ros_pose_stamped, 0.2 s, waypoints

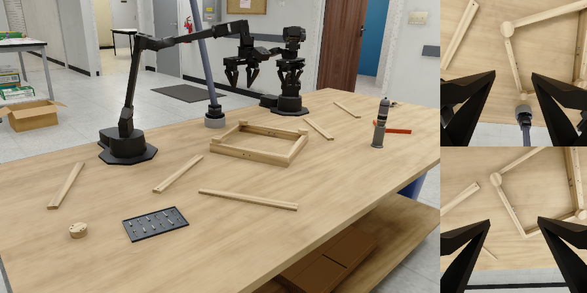R 325 -137 260, 0 -1 -100, 1 100 -1, 66. L 333 114 232, -1 -2 -100, 9 -100 2, 50. Camera 1199 -961 512, -71 59 -37, 64 77 0
right_pose: {position: {x: 0.3253, y: -0.1366, z: 0.2603}, orientation: {x: 0.005, y: 1.000, z: -0.004, w: 0.001}}
right_gripper: {position: 0.0660}
left_pose: {position: {x: 0.3327, y: 0.1144, z: 0.2324}, orientation: {x: 0.999, y: 0.047, z: -0.006, w: 0.009}}
left_gripper: {position: 0.0501}

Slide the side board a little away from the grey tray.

right_pose: {position: {x: 0.3252, y: -0.1368, z: 0.2601}, orientation: {x: 0.005, y: 1.000, z: -0.004, w: 0.001}}
left_pose: {position: {x: 0.3250, y: 0.1207, z: 0.1524}, orientation: {x: 0.991, y: 0.132, z: -0.001, w: 0.003}}
left_gripper: {position: 0.0404}
